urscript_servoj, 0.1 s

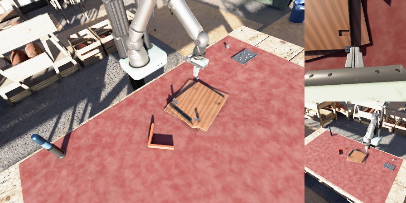R joints -46 25 -28 112 8 48 99, 469 156 82, 0 -10 -99, -100 -9 1, 0. Torso joints 404. Base. Camera 1001 -423 808, -57 27 -77, 58 80 -15
servoj([-0.8024, 0.4400, -0.4948, 1.9527, 0.1368, 0.8374, 1.7231])
rq_move(255)
set_torso([0.404])
set_base([0.000, 0.000, 0.0000])

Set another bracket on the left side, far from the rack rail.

servoj([-0.7381, 0.4685, -0.5128, 1.9379, 0.1370, 0.8243, 1.6818])
rq_move(254)
